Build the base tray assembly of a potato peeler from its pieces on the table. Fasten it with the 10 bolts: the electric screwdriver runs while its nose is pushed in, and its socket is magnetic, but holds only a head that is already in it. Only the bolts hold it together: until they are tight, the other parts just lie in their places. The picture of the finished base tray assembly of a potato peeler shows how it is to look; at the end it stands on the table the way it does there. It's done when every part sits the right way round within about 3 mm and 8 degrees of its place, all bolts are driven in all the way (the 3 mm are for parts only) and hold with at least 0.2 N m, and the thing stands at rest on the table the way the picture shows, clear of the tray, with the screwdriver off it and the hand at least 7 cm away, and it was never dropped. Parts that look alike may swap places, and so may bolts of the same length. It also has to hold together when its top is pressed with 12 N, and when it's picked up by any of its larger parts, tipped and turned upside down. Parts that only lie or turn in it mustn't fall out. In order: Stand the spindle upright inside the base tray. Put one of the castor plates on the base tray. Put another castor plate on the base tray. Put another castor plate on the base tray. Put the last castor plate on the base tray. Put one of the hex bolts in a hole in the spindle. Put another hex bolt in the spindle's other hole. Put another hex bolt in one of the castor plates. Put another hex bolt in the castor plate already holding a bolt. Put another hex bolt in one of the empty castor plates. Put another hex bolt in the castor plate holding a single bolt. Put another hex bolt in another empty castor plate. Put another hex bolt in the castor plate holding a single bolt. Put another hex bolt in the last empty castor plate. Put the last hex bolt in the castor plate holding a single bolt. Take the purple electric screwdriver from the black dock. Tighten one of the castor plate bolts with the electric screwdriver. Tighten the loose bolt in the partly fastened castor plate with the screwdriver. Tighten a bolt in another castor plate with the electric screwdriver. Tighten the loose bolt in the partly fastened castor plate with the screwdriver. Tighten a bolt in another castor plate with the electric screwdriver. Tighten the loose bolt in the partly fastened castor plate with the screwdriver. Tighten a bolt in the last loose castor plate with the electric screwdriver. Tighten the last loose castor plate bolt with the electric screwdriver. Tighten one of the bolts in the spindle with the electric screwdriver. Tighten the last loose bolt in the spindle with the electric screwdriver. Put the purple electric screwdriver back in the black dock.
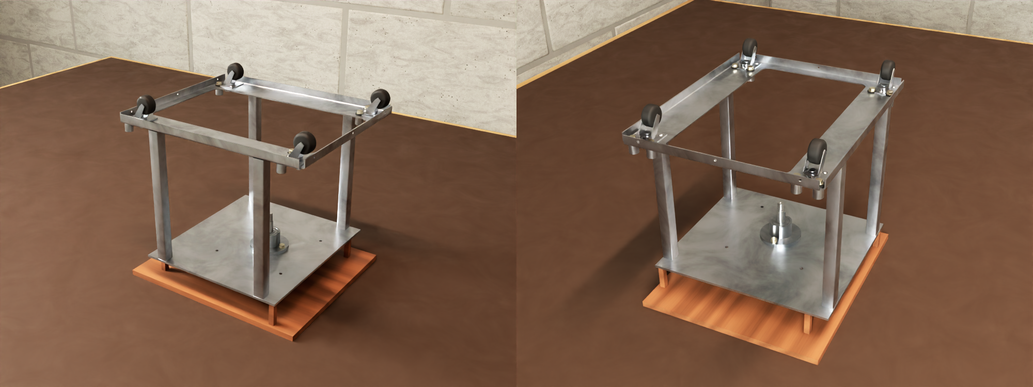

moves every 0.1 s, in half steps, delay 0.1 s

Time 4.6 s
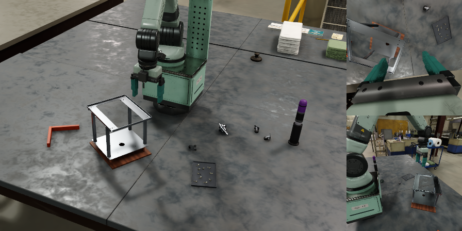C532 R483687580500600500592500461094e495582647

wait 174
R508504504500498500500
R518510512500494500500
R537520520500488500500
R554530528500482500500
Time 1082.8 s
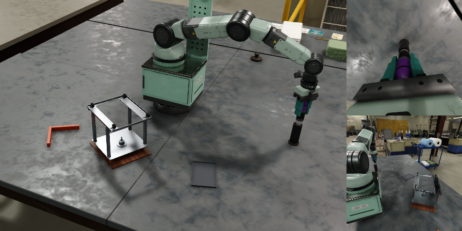C532 R646719615499600501589500545033e574633643

R500506497
R500504497
hold
R502502496
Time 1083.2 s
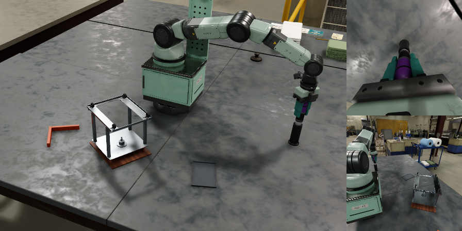C532 R646720615499600502589500545033e575634642

R502502496
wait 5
R502504496499500498519
hold
hold
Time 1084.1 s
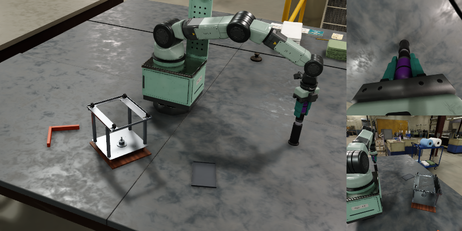C532 R646720615499600502589500545033e575635642

R500502500497500500500
hold
hold
hold
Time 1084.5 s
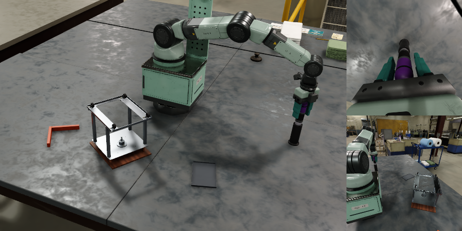C532 R646721615499600501589500545052e575635642

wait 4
R500494500
R500486500
R500468500
R500452500
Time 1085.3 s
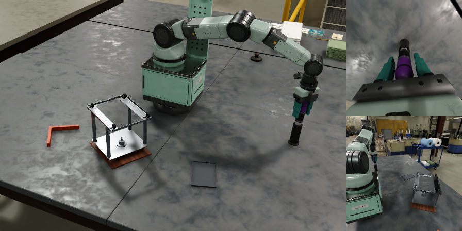C532 R646720615499600501589500545052e575634643

R502432499
R500416500
R500408500
R500410500
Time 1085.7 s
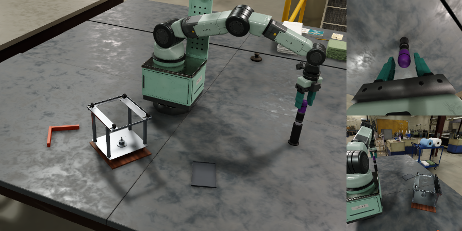C532 R646706615499600501589500545052e573628644

R500430500
R500452500
R500476500
R500490500
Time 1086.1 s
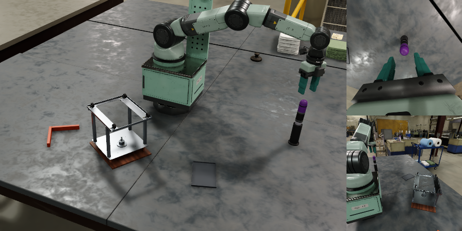C532 R646691615499600501589500545052e571623646

hold
hold
hold
hold
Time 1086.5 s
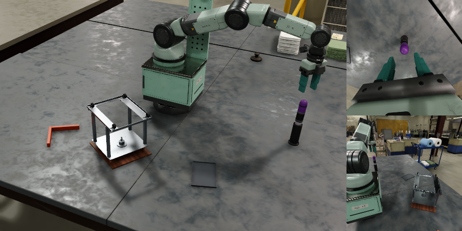C532 R646689615499600501589500545052e571623646

hold
hold
hold
hold
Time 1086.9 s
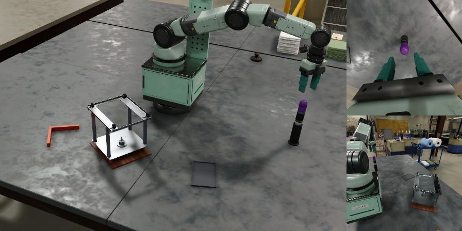C532 R646690615499600501589500545052e571623646

hold
hold
hold
hold
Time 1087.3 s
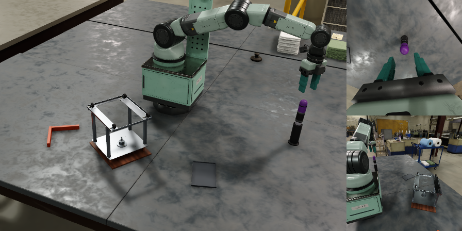C532 R646690615499600501589500545052e571623646

done
